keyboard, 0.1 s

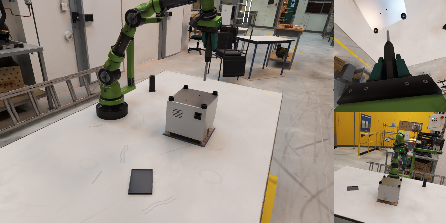R 198 167 1013, 23 93 28, -76 0 65, 33. Camera 563, 2 45 90, 100 -5 0

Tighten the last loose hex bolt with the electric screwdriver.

> d12 f2 s9 e1 x33
